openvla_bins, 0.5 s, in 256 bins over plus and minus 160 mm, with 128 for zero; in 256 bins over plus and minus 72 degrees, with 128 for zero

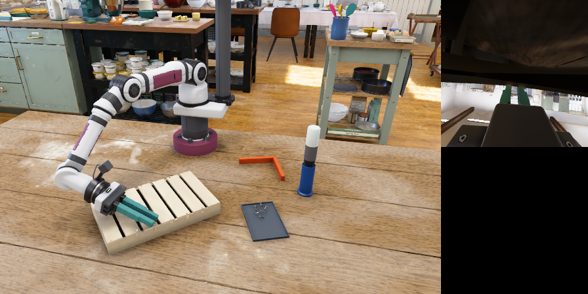R -174 181 848, 89 44 -9, 30 -44 85, 12. Camera 1376, 0 -88 -47

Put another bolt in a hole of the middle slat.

166 106 133 106 85 137 48
